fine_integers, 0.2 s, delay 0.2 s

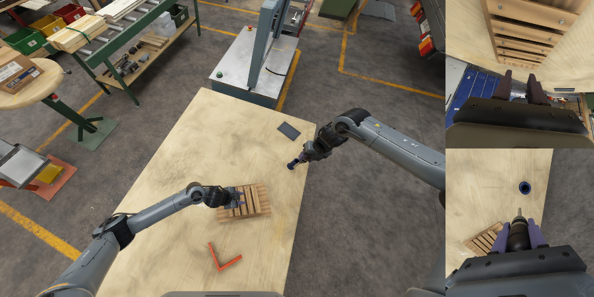R 496 -403 257, -1 0 -100, -22 -98 0, 35. L 325 -94 132, 8 -63 -77, 99 13 0, 34. Base. Head 0 64. Camera 222 0 929, 44 0 -90, 0 -100 0
49627,-40258,25747,31203,-3465,-193,3545,32499,-9417,13214,16872,19184,-6140,3400,0,0,0,19,11183

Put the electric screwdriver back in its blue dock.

54014,-44218,24518,31159,-3435,-81,2,32507,-9417,13191,16880,19183,-6149,3400,0,-5,0,38,11185
